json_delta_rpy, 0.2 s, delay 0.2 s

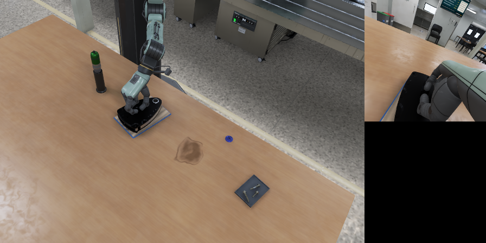R 529 -309 48, 26 -4 -97, 18 -98 9, 3, tips 23 40 129, 24 71 131, 8 54 76, -14 52 67. Base. Camera 1300 -623 998, -52 37 -77, 50 86 7

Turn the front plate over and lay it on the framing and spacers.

{"arm": {"position": {"x": 0.9, "y": 0.6, "z": -2.8}, "grip": 0.00}}
